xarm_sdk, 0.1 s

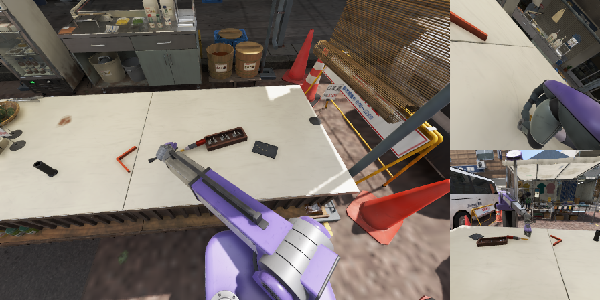R 651 434 779, 9 -6 -99, 98 20 7, 0, tips 18 42 103, 20 53 102, 7 32 74, -8 30 68, -17 31 60. Base. Head -5 54. Camera 29 166 1653, 59 -5 -81, -9 -100 0
arm.set_servo_cartesian([651.3, 433.5, 779.4, 175.8, 4.4, 101.4])
arm.set_gripper_position(0)
arm.move_thumb(18.1, 42.3, 103.2)
arm.move_index(19.9, 52.8, 101.6)
arm.move_middle(6.9, 32.4, 74.1)
arm.move_ring(-8.1, 29.9, 67.6)
arm.move_little(-17.0, 31.2, 59.8)
base.move(0.0, 0.0, 0.0)
head.move(-5.0, 54.0)

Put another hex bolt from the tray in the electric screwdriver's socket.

arm.set_servo_cartesian([650.5, 440.9, 765.8, 175.6, 4.4, 101.0])
arm.set_gripper_position(1)
arm.move_thumb(18.6, 43.5, 102.5)
arm.move_index(19.9, 51.5, 100.9)
arm.move_middle(6.9, 32.5, 74.4)
arm.move_ring(-8.4, 30.1, 66.2)
arm.move_little(-16.1, 30.6, 59.9)
base.move(0.0, -0.1, 0.0)
